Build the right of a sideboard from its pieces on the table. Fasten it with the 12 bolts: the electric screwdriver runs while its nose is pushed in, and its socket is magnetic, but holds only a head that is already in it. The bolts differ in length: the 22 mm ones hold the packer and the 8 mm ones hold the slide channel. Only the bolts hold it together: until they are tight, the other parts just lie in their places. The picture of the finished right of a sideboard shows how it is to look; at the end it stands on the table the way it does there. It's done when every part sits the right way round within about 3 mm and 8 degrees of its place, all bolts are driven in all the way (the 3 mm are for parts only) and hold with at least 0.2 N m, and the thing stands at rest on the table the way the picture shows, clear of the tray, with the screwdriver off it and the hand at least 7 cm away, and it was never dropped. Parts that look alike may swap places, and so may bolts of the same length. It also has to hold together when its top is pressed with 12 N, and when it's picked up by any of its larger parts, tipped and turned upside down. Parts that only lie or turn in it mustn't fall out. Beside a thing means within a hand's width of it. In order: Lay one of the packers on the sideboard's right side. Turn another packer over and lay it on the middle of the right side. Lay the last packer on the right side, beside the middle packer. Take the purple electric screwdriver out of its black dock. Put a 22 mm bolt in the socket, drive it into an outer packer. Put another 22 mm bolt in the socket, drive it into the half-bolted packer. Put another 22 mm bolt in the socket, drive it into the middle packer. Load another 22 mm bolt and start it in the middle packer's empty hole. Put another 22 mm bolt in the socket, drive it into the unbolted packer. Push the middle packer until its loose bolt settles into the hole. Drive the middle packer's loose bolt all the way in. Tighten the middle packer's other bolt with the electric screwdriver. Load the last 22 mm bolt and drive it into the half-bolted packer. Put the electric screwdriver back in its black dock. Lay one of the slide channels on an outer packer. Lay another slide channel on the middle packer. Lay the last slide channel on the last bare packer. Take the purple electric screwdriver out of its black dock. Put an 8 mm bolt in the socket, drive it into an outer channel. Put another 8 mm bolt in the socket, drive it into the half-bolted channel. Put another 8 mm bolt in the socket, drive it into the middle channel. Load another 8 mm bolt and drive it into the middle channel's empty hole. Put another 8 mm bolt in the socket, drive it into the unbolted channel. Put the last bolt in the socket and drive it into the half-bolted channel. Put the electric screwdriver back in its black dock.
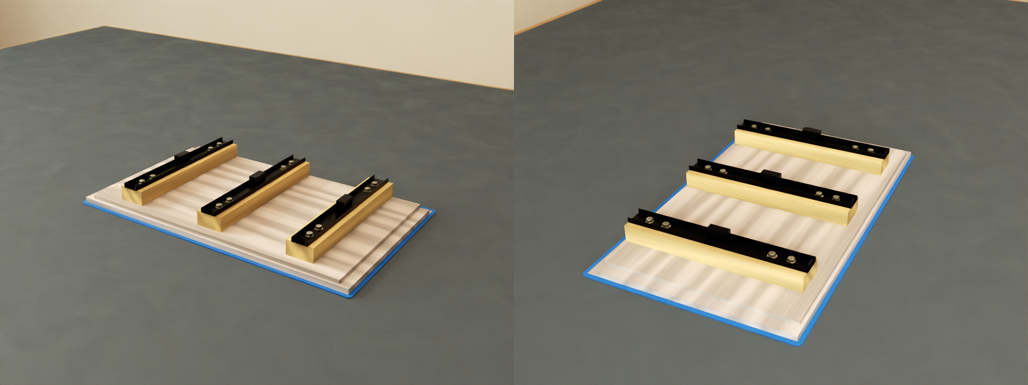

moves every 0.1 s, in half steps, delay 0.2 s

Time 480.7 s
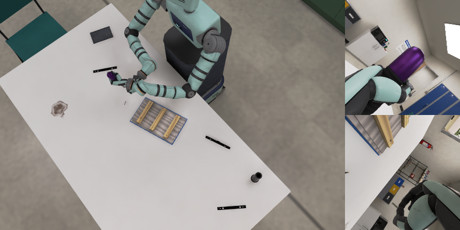C570 R405937453405529487514501401000t515533591i516545592m506536559e411927548 L390887456446476581584498555000t531448587i516472564m505473562e501928446

hold
hold
hold
hold
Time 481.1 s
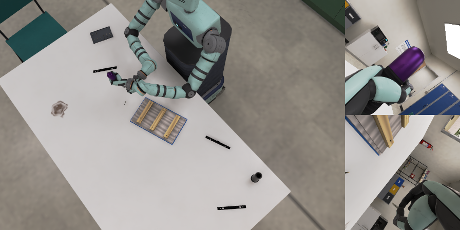C570 R405937453405529487514501401000t515533591i516545592m506536559e411927548 L390887456446476581584498555000t531448587i517472564m505473562e501928446

hold
hold
hold
hold
hold
hold
Li502490477
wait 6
Li501489477
hold
hold
Rt499502499
hold
hold
Rt500502499 Li500489477
hold
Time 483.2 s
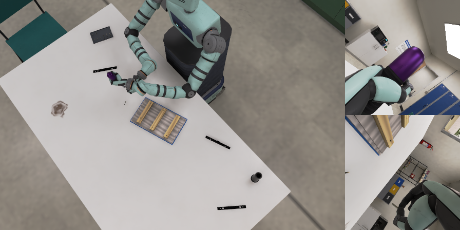C570 R405937453405529487514501401000t514534591i516545592m506536559e411927548 L390887456446476581584498555000t531448587i516472564m505473562e501928446

Lm500490482
hold
hold
hold
